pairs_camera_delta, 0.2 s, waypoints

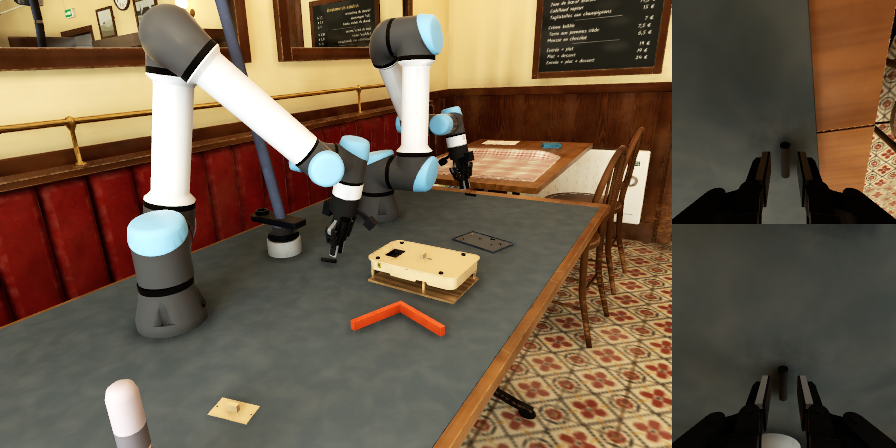R 3 60 1231, -16 90 41, -48 29 -83, 24. L 509 -162 1806, 22 96 14, 73 -26 63, 24. Camera 1257, -6 -95 -32

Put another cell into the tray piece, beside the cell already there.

R: position x=+0 y=+2 z=+0 rotation rx=+0.1 ry=+0.3 rz=+0.0 | L: position x=+1 y=+0 z=+0
